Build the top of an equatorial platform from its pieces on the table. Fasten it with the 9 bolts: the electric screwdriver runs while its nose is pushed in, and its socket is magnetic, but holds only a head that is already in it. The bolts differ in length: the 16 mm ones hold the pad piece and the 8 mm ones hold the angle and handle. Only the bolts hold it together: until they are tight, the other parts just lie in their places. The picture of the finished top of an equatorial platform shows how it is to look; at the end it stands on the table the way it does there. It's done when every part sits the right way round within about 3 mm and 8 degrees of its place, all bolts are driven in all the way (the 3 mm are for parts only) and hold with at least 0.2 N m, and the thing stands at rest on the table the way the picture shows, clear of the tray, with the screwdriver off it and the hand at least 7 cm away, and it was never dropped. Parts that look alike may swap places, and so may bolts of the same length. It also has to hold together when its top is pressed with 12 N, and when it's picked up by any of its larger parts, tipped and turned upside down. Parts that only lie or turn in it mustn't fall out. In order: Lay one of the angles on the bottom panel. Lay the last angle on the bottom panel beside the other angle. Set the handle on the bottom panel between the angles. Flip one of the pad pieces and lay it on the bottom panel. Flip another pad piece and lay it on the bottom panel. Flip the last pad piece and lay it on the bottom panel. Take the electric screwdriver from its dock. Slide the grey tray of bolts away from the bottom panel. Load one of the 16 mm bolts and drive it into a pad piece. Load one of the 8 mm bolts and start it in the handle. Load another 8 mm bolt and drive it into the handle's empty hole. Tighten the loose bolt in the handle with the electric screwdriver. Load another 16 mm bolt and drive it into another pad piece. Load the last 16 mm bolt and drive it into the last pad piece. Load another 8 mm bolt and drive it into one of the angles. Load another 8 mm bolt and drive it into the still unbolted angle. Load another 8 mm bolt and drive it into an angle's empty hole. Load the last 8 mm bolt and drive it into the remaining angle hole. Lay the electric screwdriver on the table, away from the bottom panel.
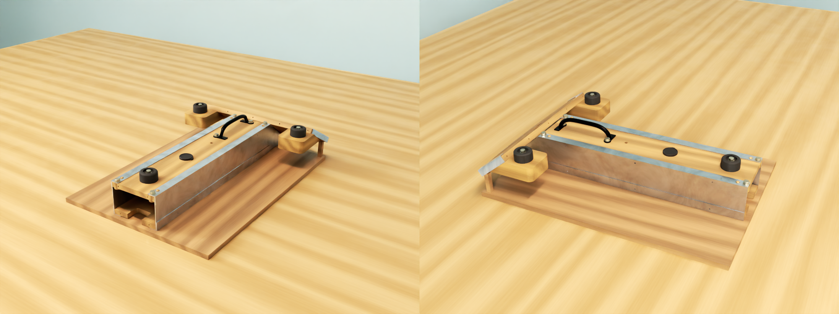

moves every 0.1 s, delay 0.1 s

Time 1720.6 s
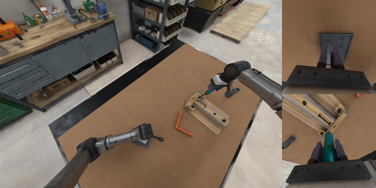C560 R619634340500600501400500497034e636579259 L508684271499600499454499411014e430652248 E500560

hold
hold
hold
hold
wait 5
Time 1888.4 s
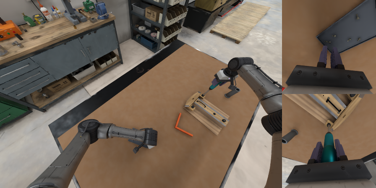C560 R632637352501600502400501498034e627583269 L513685263500600501455499589014e432635270 E500560

R499504497
R500504498
R500504498
R500504498
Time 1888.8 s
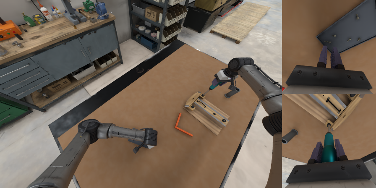C560 R632637352500600503400500498034e628583269 L513685263500600501455499589014e432635270 E500560

R500504498
hold
R498504499
hold
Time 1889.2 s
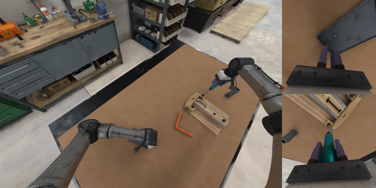C560 R633637352500600503400500498034e628583269 L513685263500600501455499589014e432635270 E500560

hold
hold
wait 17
R499505499
hold
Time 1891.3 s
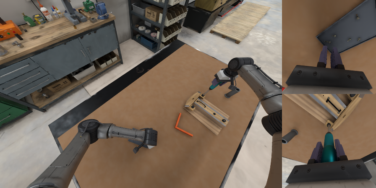C560 R632637352500600502400500498034e627583269 L513685263500600501455499589014e432635270 E500560

R499503500
R500503501
R500503501
hold
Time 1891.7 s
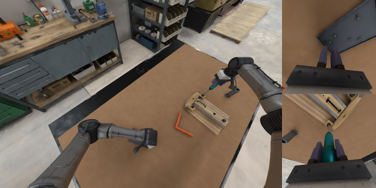C560 R633637353500600501400500498034e627583270 L513685263500600501455499589014e432635270 E500560

hold
R500504500
hold
hold
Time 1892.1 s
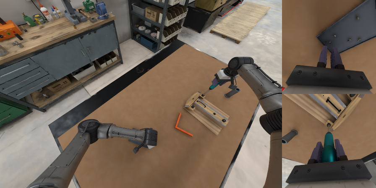C560 R633637353500600501400500498034e626583270 L513685263500600501455499589014e432635270 E500560

R499504500
hold
hold
hold
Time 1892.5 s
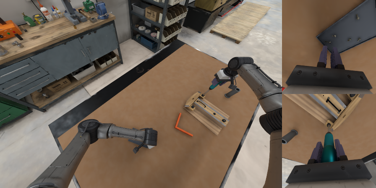C560 R633637353500600501400500498034e626583270 L513685263500600501455499589014e432635270 E500560

R500504500
hold
R499504500
hold
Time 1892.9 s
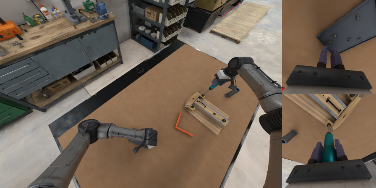C560 R633637353500600501400500498034e626583270 L513685263500600501455499589014e432635270 E500560

hold
hold
R499504501
hold
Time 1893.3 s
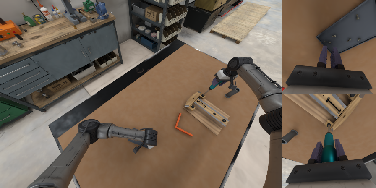C560 R633637353500600501400500498034e626583270 L513685263500600501455499589014e432635270 E500560

R500504500
R500504500
hold
R500505501
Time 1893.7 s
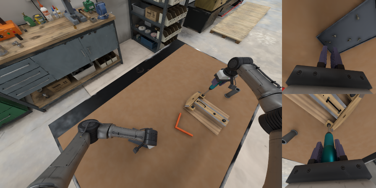C560 R633637353500600501400500498034e626583271 L513685263500600501455499589014e432635270 E500560

hold
R500504500
L500500500
hold
